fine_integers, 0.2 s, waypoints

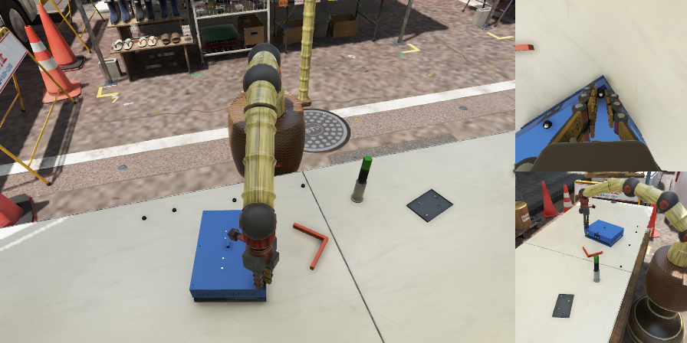R 807 -206 115, 0 0 -100, 73 -69 0, 14. Base. Camera 1221 -277 961, -70 13 -70, 22 98 -4
80666,-20556,11496,28853,12387,65,1373,0,0,0

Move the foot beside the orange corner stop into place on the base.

80733,-20555,11139,28824,12380,57,1208,1,-3,-1
